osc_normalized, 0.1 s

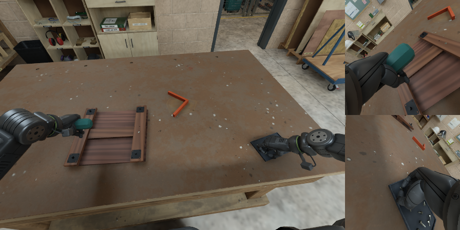R 384 -430 0, 0 0 -100, 72 70 0, 3, tips 14 28 90, 15 50 91, 5 36 62, -8 33 56, -18 33 50. L 490 277 126, 0 -8 -100, -99 12 -1, 0, tips 14 -40 97, 19 -18 91, 5 -35 64, -8 -32 62, -19 -31 60. Base. Camera 130 -10 598, 65 -8 -76, -12 -99 0

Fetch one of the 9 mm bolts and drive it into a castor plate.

[0.000, 0.000, 0.000, 0.000, 0.000, 0.000, 1.00, 0.000, 0.011, -0.001, 0.000, -0.011, -0.001, 0.000, 0.000, 0.000, 0.000, 0.000, 0.000, 0.006, 0.001, -0.001, 0.000, 0.000, 0.000, 0.000, 0.000, 0.000, 1.00, 0.000, 0.000, 0.000, 0.000, 0.000, 0.000, 0.000, 0.000, 0.000, 0.000, 0.000, 0.000, 0.000, 0.000, 0.000, 0.000, 0.000, 0.000]
